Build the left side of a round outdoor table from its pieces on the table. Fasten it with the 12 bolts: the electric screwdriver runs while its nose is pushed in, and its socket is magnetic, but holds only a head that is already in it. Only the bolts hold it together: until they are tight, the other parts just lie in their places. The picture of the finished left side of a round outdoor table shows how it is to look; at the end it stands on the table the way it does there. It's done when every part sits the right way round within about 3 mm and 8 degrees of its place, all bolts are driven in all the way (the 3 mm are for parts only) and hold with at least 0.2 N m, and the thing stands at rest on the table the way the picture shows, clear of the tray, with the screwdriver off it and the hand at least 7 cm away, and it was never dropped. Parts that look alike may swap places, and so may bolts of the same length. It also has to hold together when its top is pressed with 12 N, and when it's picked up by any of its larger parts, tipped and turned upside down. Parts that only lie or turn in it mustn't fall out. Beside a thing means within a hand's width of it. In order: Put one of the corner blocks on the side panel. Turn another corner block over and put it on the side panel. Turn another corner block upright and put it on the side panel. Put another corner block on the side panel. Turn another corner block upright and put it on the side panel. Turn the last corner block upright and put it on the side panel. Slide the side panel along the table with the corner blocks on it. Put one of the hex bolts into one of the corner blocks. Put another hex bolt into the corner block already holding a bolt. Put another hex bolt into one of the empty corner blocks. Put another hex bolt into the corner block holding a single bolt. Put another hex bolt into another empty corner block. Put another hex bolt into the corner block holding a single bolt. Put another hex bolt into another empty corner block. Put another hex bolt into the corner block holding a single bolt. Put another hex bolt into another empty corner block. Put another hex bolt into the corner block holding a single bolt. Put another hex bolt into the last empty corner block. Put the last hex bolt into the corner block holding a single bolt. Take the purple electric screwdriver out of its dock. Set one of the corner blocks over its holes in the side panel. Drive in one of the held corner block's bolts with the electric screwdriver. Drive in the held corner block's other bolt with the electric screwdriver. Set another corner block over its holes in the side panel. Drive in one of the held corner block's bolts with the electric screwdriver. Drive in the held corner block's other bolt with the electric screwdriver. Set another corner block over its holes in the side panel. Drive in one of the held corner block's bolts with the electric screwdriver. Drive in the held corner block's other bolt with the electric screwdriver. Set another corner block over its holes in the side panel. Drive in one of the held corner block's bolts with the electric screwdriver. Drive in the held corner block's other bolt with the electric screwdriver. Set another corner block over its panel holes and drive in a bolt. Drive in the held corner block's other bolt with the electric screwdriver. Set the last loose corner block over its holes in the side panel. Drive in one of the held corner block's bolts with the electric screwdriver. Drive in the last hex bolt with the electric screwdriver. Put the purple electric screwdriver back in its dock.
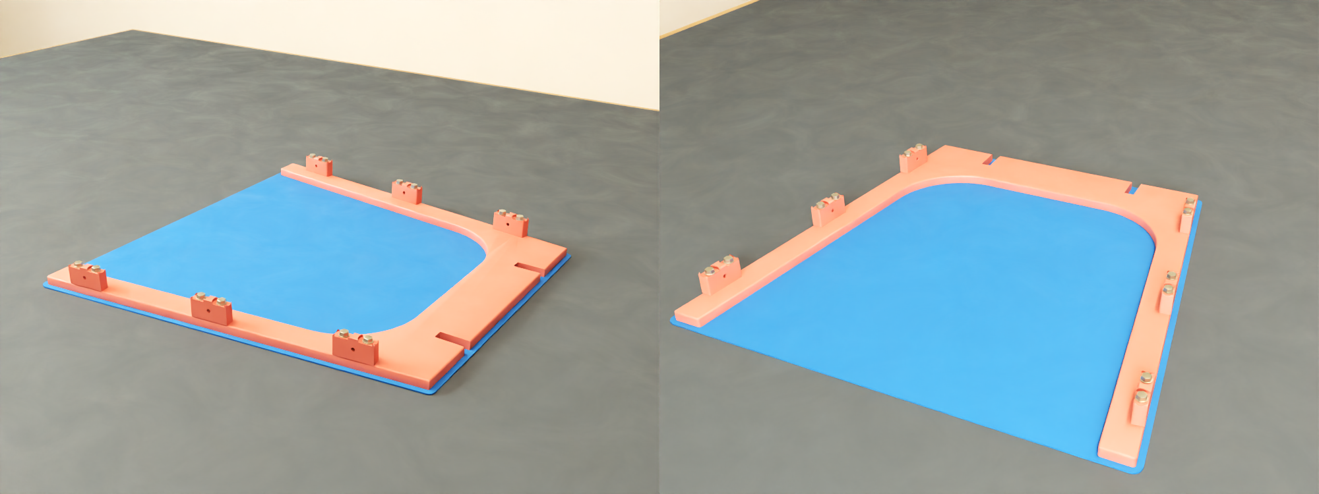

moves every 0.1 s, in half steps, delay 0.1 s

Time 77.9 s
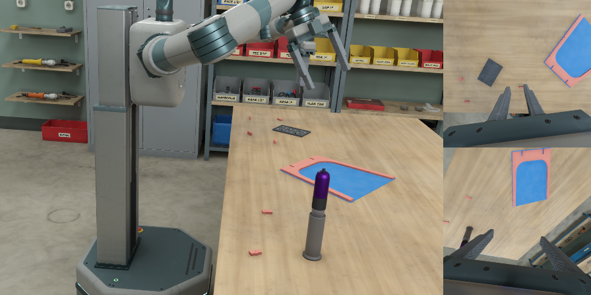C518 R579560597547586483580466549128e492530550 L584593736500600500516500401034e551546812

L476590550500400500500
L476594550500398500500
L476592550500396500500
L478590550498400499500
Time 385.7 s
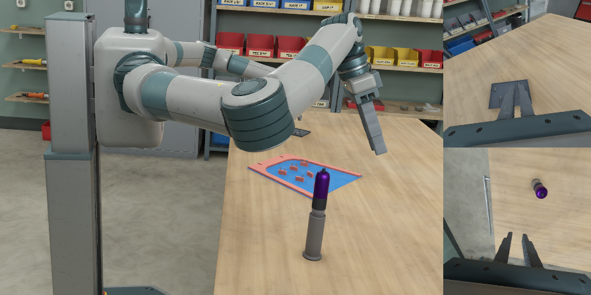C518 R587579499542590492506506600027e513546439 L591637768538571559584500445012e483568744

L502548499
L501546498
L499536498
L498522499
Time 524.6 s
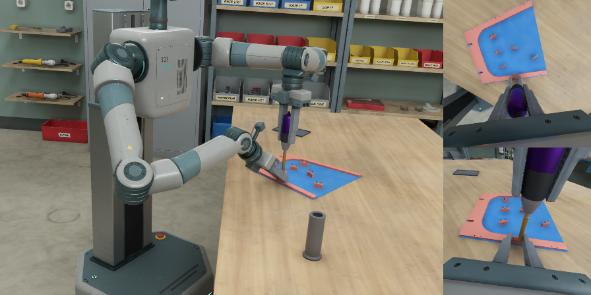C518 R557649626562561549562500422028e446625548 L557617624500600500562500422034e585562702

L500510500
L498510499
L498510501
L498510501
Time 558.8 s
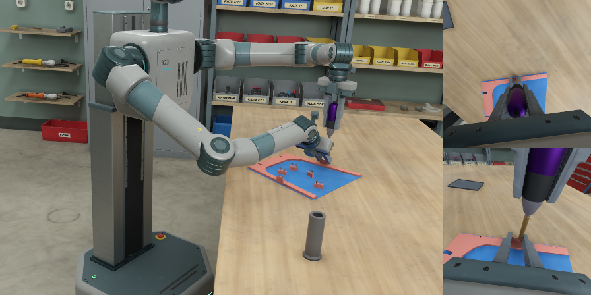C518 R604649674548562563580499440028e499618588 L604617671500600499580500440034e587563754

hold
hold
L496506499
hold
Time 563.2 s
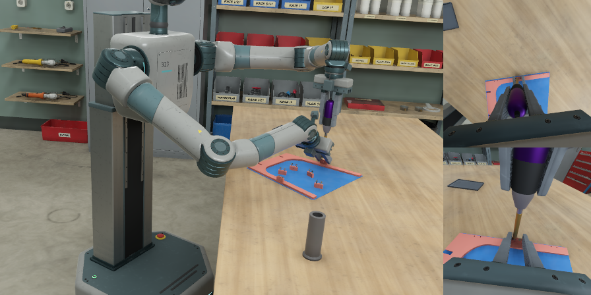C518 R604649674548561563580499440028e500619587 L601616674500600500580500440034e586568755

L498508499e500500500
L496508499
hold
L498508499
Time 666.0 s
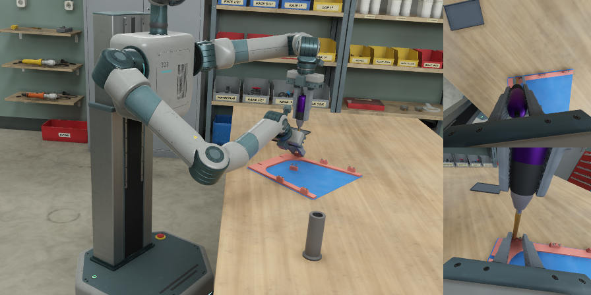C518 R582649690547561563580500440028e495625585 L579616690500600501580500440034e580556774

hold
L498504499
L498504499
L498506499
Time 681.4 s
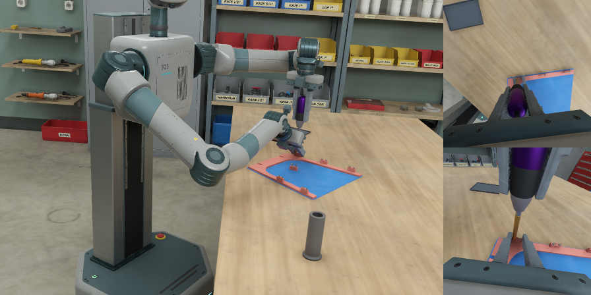C518 R582649690548561563580500440028e495626585 L579617690500600501580500440034e582574770

L498506499
L498506499e498488508
L500508500
hold
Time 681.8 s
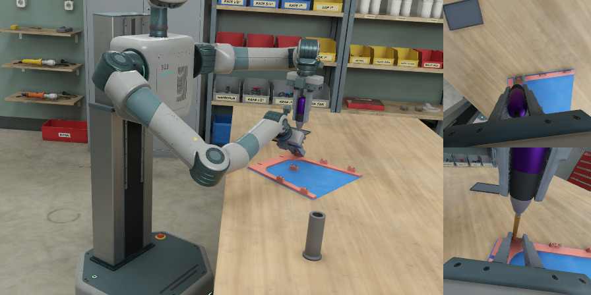C518 R582649690548561563580500440028e495626585 L579618690500600501580500440034e581571771

L498510499
L498510499
hold
L498508499
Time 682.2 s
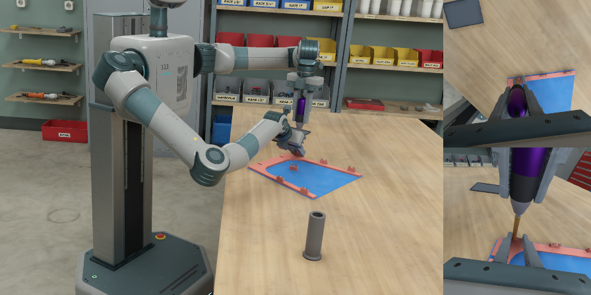C518 R582649690548561563580500440028e495626585 L579618690500600501581501441034e581571771

hold
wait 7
L498502499
L498496499
L498486499
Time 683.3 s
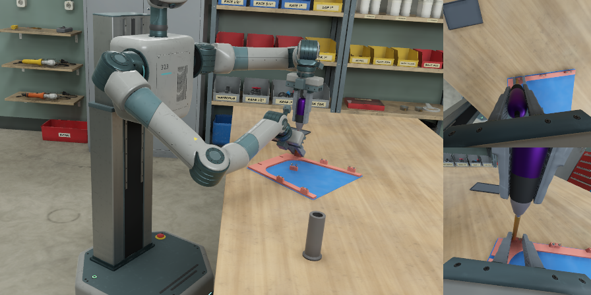C518 R582649690548561563580500440028e495626585 L579618690500600501580500440034e581571771

L498474499
L498456499e501470498
L498434499e499450496
L496418499e497432497
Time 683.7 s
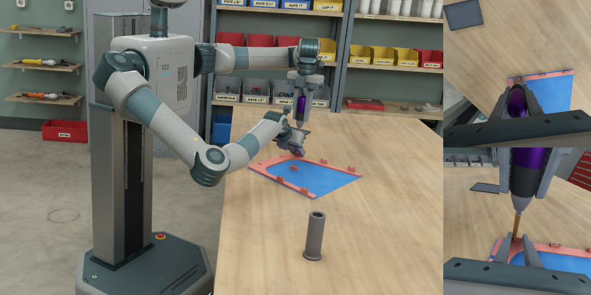C518 R582649690548561563580500440028e495626585 L579615690500600501580500440034e581569771

L496410499e495430495
L496416499e495434495
L496434499e495444497
L498458499
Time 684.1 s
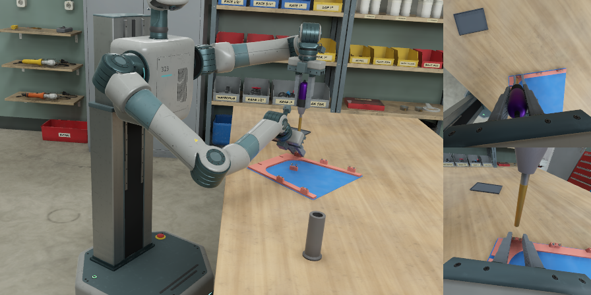C518 R582649690548561563580500440028e496626585 L579602690501600501580500440034e581558771

R498502499500500500514 L498478499
R498502501500500500511
hold
hold
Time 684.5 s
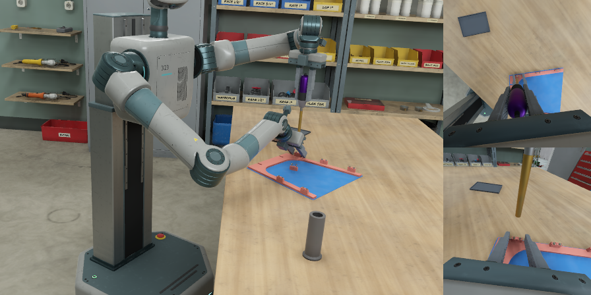C518 R582650690547561563580500440039e495626585 L579597690501600501580500440034e580553770

hold
hold
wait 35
R497496497
R495488495
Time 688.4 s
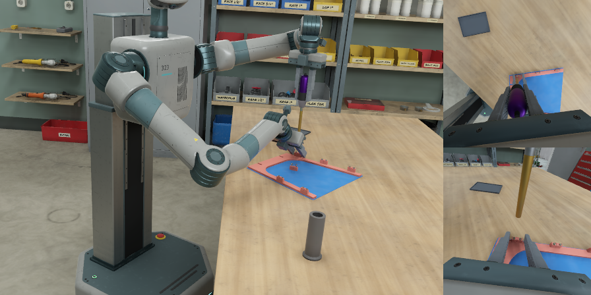C518 R582650690548561563580500440039e495626585 L579597690501600501580500440034e580553770

R492478492
R490466485
R484458473500498500505 L495496497
R479456455500494500500 L488494491500502500500
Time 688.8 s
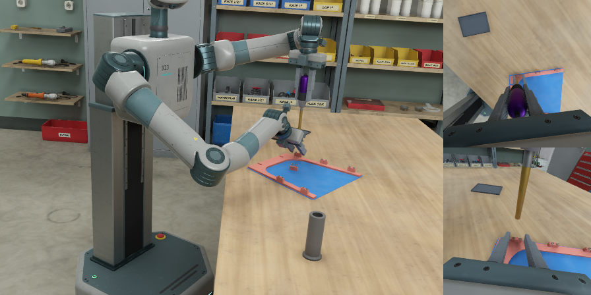C518 R581646688548561563580500440039e495625583 L579597690501600501580500440034e580553770

R475460438498490499500 L478492482500504500500
R471472416500486500497 L462490465500508500500
R469484399500482500500 L447488449500512500500e514480448
R469494390500480500500 L429486433500518500500
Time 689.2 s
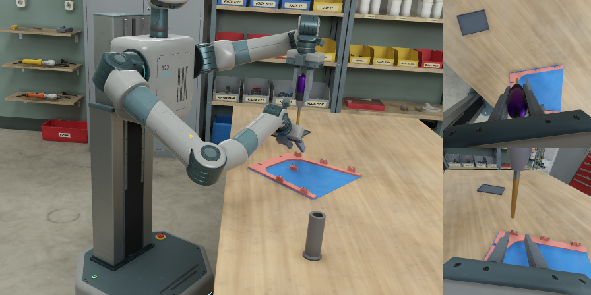C518 R577641678544562565583500444041e493620575 L576597686501600501578500438034e581552768

R470502397500480500500 L417484424500522500500
R475508417500484500500 L410482418500522500500
R482512437500488500500 L408482418500522500500e514468394
R488514461500492500500 L413482423498520499500
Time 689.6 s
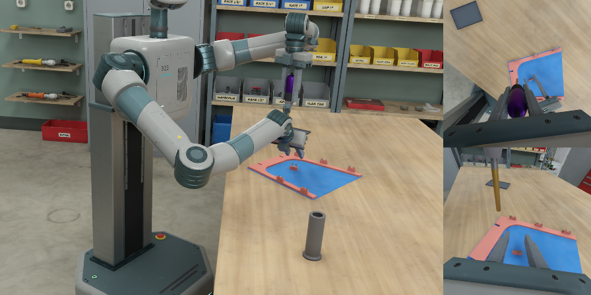C518 R573641661537562569588499453041e484618563 L563595674501600501571500429034e584548754

R493512480 L423484432498518499500
L440486447498514499500
L458490462499510502500
R498500499 L477492479
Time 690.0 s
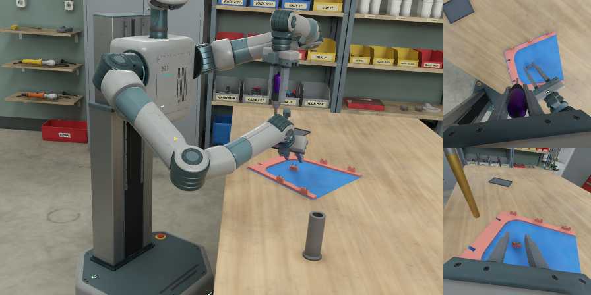C518 R572643658535562570590499456041e482619561 L551593663502600501563499422034e585543738

hold
L494496498
hold
hold
hold
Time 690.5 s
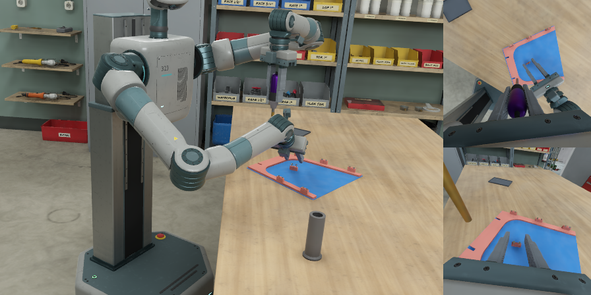C518 R572644658535562570590500456041e482619561 L549592661501600501562500421034e585542734

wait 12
R498504499
R498508499500502500496
R498518499500504500500
R501522498500506500500
R501526498
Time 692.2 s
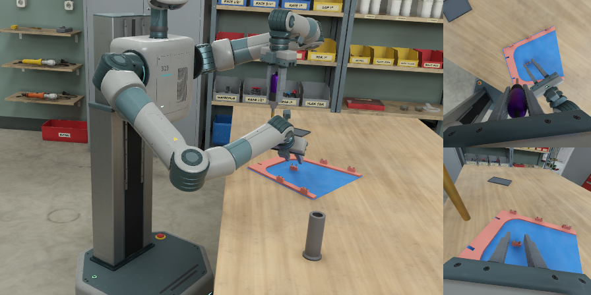C518 R572645658536562570589500455037e481619561 L549592661501600501562500421034e585542734

R501526498
R500520500
R498514499
R498506501
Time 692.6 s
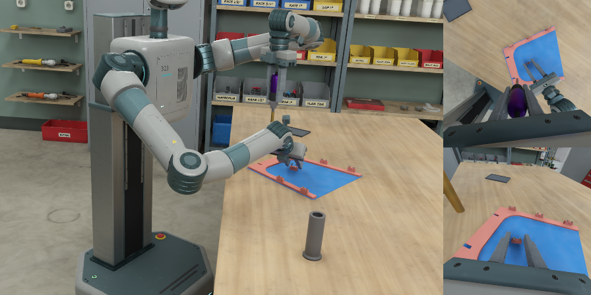C518 R573650657537562569588500453037e480622561 L549592661501600501562500421034e585542734

hold
hold
R498498499500500500463
hold
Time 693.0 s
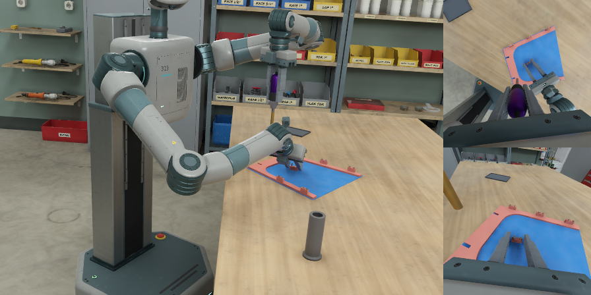C518 R573651657537562569588500453037e480622562 L549592661501600501562500421034e585542734

hold
hold
hold
hold
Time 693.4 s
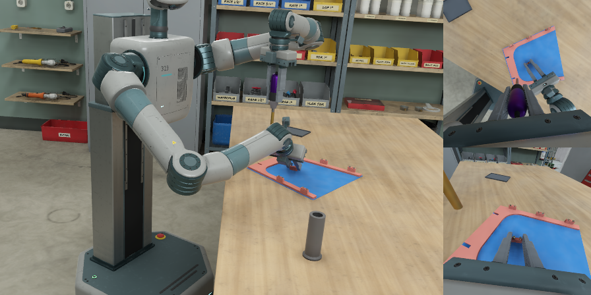C518 R573651657537562569588500453028e480622562 L549592661501600501562500421034e585542734

hold
hold
hold
hold
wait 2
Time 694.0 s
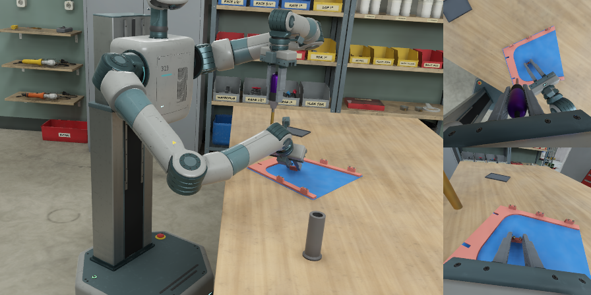C518 R573651657537562569588500453028e480622562 L549592661501600501562500421034e585542734

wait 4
R498494501
R498486501
R498476501
R494466498500502500500
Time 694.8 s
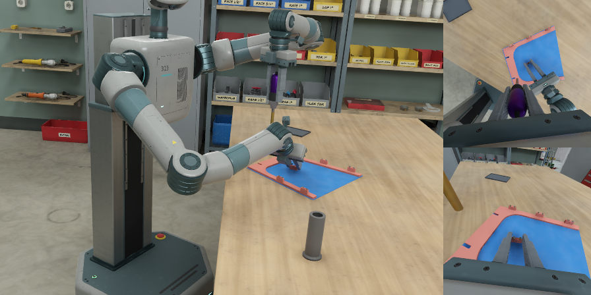C518 R573650657537562569588500453028e480622561 L549592661501600501562500421034e585542734

R486458498500504500500
R473456493500510500500
R454460488500516500500
R433468480500524500500
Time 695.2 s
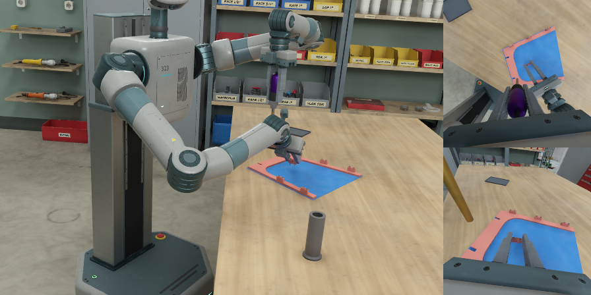C518 R570643657539562568587500450028e480620559 L549592661501600501562500421034e585542734

R414480475500530500500 L496496499501500498500
R401490469500534500500
R395498468500538500500
R400502471502536501500
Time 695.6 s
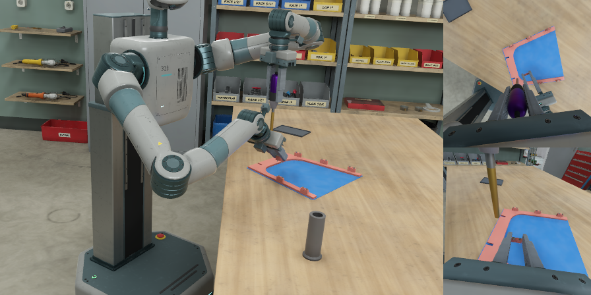C518 R557641652551562560576499436028e469621553 L549592661501600501562500421034e585542734

R415504475502532501500
R435506481502524501500
R454508488500516500500
R473506493
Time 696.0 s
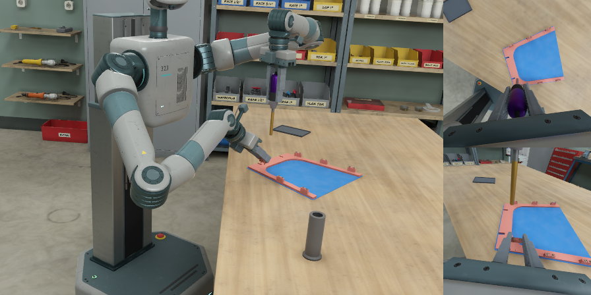C518 R543641648561562550564500423028e457628550 L549592661501600501562500421034e585542734

R486504496
R494502498500502500500
hold
R498498501
